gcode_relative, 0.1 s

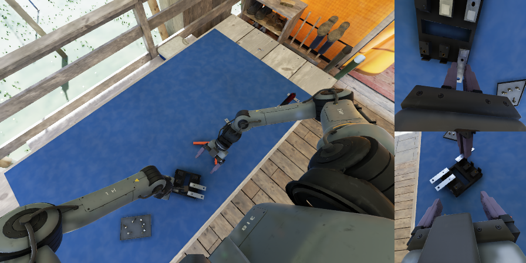R 271 -161 107, 0 74 -67, 100 0 0, 94. L 311 48 57, 0 0 -100, -52 85 0, 19. Base. Head -43 69. Camera 201 -38 890, 26 -25 -93, -69 -73 0

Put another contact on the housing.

T2 G91 G1 X0.0 Y0.0 Z-1.0 A0.0 B0.0 C0.0 S8.1
